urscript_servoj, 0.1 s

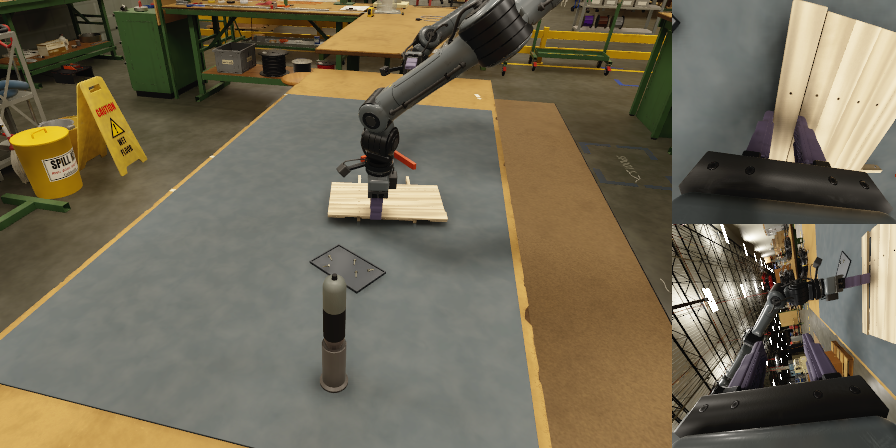R joints 33 43 -69 81 -25 51 -62, 432 -59 300, 0 100 0, 0 0 -100, 52. L joints 48 27 -91 53 -47 -10 -62, 472 231 33, 2 -12 -99, 16 -98 12, 30. Torso joints 628. Base. Camera 363 1221 626, 18 -82 -54, -98 -22 1
servoj([0.5757, 0.7440, -1.2036, 1.4153, -0.4318, 0.8875, -1.0806]) # right
rq_move(115) # right
servoj([0.8330, 0.4724, -1.5837, 0.9196, -0.8160, -0.1827, -1.0739]) # left
rq_move(172) # left
set_torso([0.628])
set_base([0.000, 0.000, 0.0000])

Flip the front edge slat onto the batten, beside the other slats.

servoj([0.8309, 0.4612, -1.5863, 0.8982, -0.8102, -0.1749, -1.0808]) # left
rq_move(181) # left
